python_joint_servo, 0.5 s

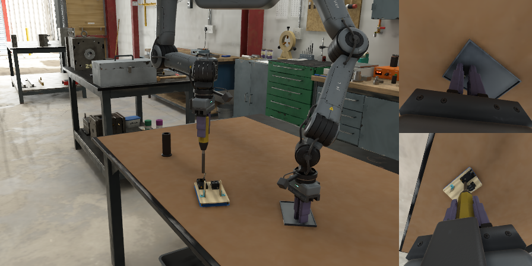R joints -4 10 -57 103 45 -93 101, 263 -27 223, 0 0 -100, -100 -2 0, 32. L joints 23 32 -67 50 -37 -24 -145, 350 326 15, 1 0 -100, -76 -65 0, 14. Torso joints 705. Base. Camera 1417 395 594, -89 -34 -29, -36 93 1
right.servo_j([-0.071, 0.181, -0.991, 1.796, 0.794, -1.622, 1.771])
right.gripper.move(0.032)
left.servo_j([0.400, 0.565, -1.171, 0.881, -0.642, -0.419, -2.536])
left.gripper.move(0.014)
torso.move(0.705)
base.move(0.000, 0.000, 0.000)

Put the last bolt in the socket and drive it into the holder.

right.servo_j([-0.069, 0.182, -0.992, 1.798, 0.794, -1.624, 1.772])
right.gripper.move(0.000)
left.servo_j([0.382, 0.645, -1.156, 1.024, -0.678, -0.462, -2.483])
